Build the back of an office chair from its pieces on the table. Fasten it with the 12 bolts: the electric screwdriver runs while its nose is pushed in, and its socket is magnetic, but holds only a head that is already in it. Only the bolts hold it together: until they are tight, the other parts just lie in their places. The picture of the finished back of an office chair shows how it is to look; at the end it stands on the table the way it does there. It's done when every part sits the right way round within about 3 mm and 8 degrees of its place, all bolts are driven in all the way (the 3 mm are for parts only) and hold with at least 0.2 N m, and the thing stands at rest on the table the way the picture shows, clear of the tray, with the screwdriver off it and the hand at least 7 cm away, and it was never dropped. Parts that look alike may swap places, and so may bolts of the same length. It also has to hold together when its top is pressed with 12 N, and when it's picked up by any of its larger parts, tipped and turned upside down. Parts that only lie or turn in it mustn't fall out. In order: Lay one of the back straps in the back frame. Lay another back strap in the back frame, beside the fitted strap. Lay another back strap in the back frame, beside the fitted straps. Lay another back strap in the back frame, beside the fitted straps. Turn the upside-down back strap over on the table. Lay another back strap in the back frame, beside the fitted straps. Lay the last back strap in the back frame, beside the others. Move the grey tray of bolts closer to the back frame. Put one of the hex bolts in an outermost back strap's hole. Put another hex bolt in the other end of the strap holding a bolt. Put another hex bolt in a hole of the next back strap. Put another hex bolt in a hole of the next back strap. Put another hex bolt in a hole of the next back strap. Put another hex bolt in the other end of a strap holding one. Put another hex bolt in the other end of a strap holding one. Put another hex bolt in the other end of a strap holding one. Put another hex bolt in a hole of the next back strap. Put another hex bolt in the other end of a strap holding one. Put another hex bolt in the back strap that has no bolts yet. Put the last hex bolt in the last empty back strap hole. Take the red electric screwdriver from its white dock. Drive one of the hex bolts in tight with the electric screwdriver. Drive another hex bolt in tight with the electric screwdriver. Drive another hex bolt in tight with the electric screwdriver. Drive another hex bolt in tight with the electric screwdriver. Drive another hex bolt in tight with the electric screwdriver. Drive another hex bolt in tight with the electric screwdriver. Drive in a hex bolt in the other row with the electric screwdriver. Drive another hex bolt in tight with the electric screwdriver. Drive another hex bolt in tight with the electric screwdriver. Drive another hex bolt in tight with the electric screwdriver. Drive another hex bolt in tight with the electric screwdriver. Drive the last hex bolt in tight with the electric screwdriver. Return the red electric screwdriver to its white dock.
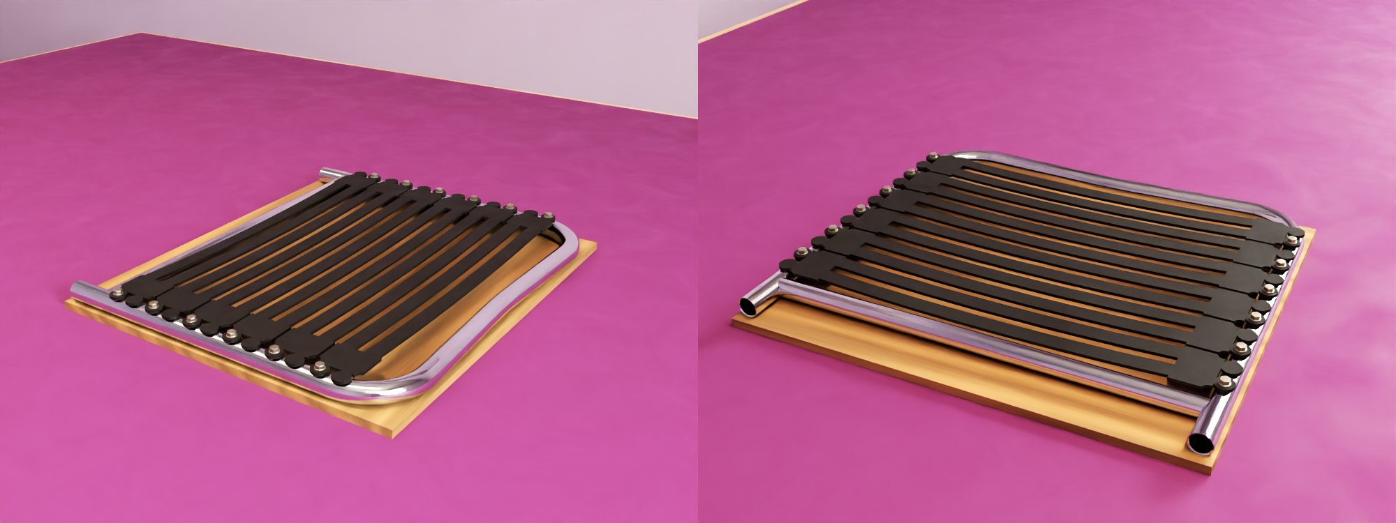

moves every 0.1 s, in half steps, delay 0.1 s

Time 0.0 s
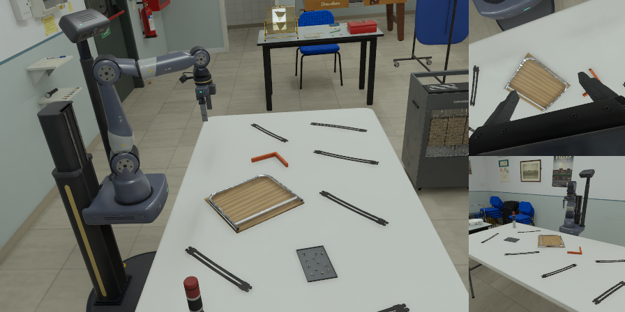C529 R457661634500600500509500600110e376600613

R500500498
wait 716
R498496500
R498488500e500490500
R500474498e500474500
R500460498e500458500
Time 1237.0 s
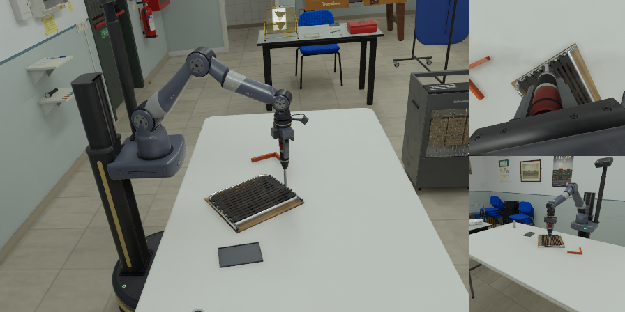C529 R531705615500600499525499403037e458608637

hold
R496504500
hold
hold
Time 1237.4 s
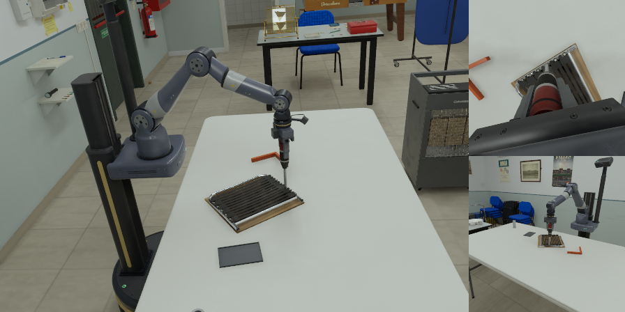C529 R530705615500600499525499403037e458608637

R496504500
hold
R496506500500500500500
hold
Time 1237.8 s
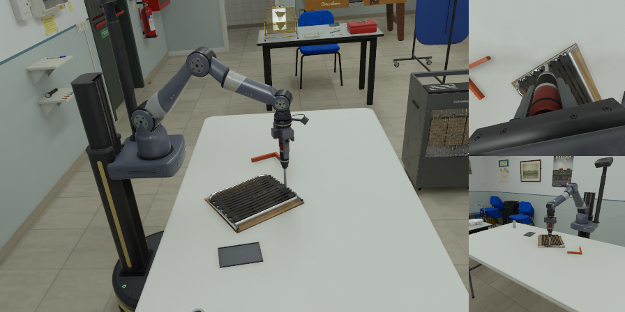C529 R530705615500600499525500403037e458608637

hold
hold
R498506498
hold
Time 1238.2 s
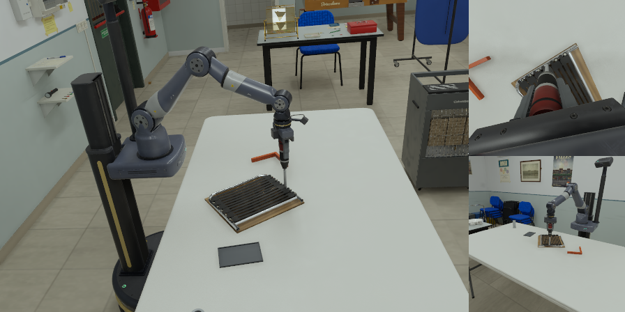C529 R530705615500600499525500403037e458608637

R498506498
hold
R498506498
hold
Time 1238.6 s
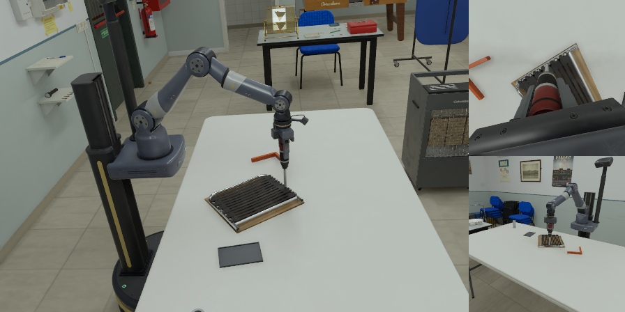C529 R530705615500600500525500403037e458608637

hold
R498504496
R498506498
hold
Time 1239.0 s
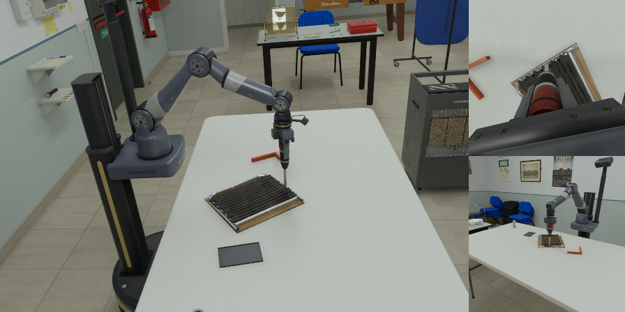C529 R530706615499600500525500403037e458608637

hold
R500504500
hold
hold
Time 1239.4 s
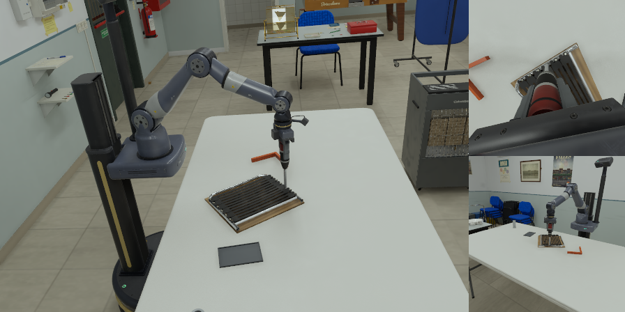C529 R530706615499600499525500403037e459609637

R500504498
hold
hold
hold
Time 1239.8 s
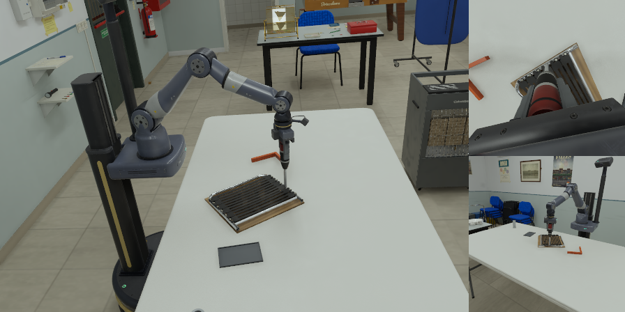C529 R530706615499600500525500403037e459609637

hold
hold
hold
hold
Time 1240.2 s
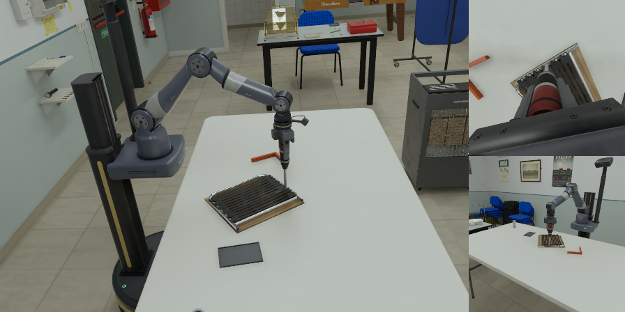C529 R530706615499600499526500403037e459609637

hold
hold
hold
hold
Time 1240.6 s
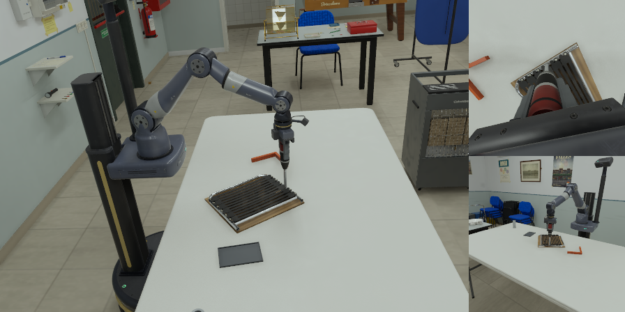C529 R530706615499600500525500403037e459609637

hold
hold
hold
hold
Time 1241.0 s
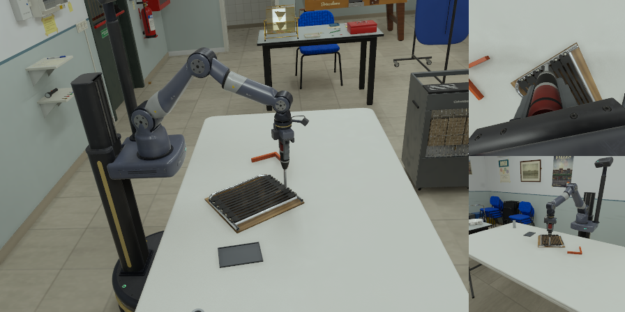C529 R530706615499600500525500403037e459609637

hold
hold
R498500498500498498500
R498494500500492498500
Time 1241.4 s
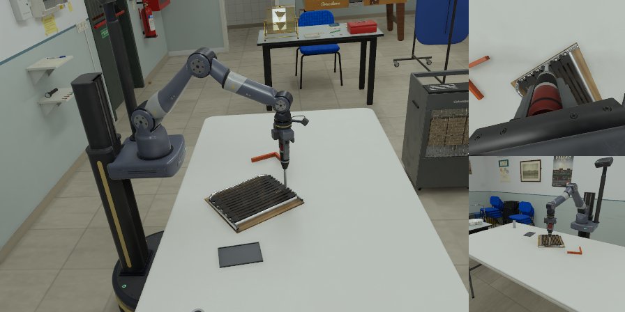C529 R530706615499600500526500403037e459609637

R496488500500490498500
R496488500
R498484500
hold
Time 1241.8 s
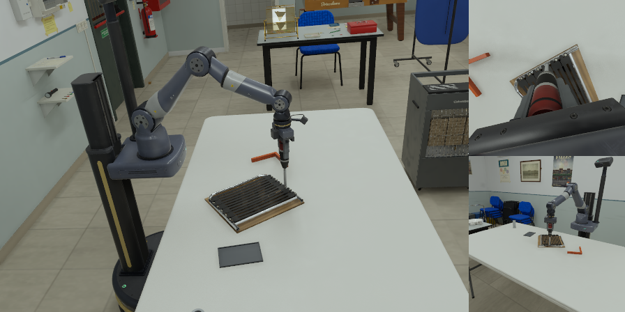C529 R530705615499600499530500405037e458608637

hold
hold
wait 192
R498494500500502500500
R500490498500508500500
